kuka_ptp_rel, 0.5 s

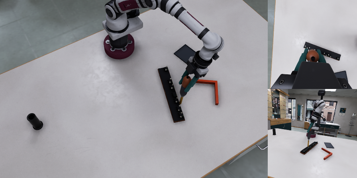R joints -16 44 60 -50 100 82, 485 59 221, -2 -33 -94, -100 6 0, 32. Camera 888 -409 1184, -44 25 -86, 50 86 -1

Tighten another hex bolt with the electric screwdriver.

PTP_REL {A1 -0.17, A2 0.86, A3 0.80, A4 0.86, A5 -2.04, A6 1.59}
GRIP(0.2)
